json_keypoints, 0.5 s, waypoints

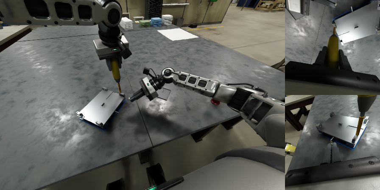R 444 -78 84, -1 88 -47, 100 1 -1, 2. L 530 -30 226, 30 6 -95, -18 98 0, 34. Base. Head -18 47. Camera 116 -25 462, 65 -21 -73, -31 -95 0
{"right": {"points": [444.9, -183.6, 140.6, 432.7, -77.7, 84.3, 454.4, -77.5, 84.2]}, "left": {"points": [493.9, -37.6, 340.0, 525.5, -4.0, 226.0, 535.4, -56.8, 225.9]}, "base": [0.0, 0.0, 0.000], "head": [-0.317, 0.818]}

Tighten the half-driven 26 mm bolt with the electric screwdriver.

{"right": {"points": [444.9, -183.6, 140.6, 433.6, -77.7, 84.3, 453.6, -77.5, 84.2]}, "left": {"points": [494.4, -37.6, 334.4, 529.0, -20.7, 220.3, 532.6, -40.4, 220.2]}, "head": [-0.316, 0.818]}
